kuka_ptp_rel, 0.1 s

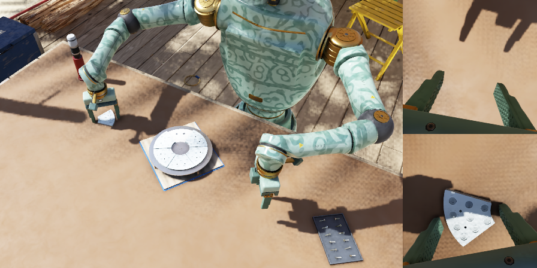R joints 75 66 -67 86 111 -102 5, 529 -455 13, 0 1 -100, 70 -72 0, 82. L joints 97 38 -85 89 119 -109 30, 579 208 77, 0 -1 -100, 83 56 -1, 73. Torso joints 203. Base. Camera 1157 340 976, -57 -34 -75, -51 86 0

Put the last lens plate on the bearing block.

R: PTP_REL {A1 0.04, A2 -0.07, A3 0.00, A4 -0.10, A5 0.03, A6 -0.07, A7 -0.03}
R: GRIP(57.5)
